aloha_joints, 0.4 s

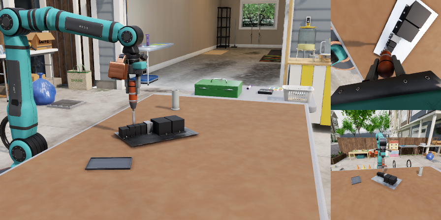R joints 2 -4 105 0 79 93, 612 -18 192, 0 0 -100, 100 -9 0, 35. Camera 1116 -1372 475, -25 94 -25, 97 26 0
[0.032, -0.074, 1.833, -0.001, 1.377, 1.625, 0.31]

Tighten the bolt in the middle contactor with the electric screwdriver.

[0.034, -0.071, 1.838, -0.002, 1.369, 1.623, 0.22]
